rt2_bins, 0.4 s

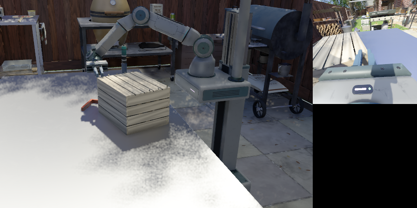R 643 22 204, 0 99 -16, 100 -1 -1, 15. Base. Camera 855 1555 662, -30 -88 -37, -95 31 2

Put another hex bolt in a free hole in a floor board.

0 129 122 136 128 128 128 220 128 128 128
